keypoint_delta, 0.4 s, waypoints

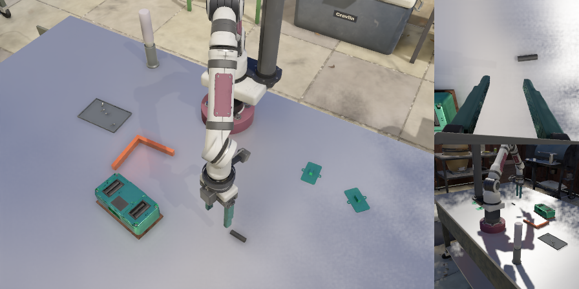R -6 841 482, -1 100 0, 68 1 -73, 54. Camera 936, -1 77 64, 100 1 0

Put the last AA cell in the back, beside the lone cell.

R533528487494501488514499511
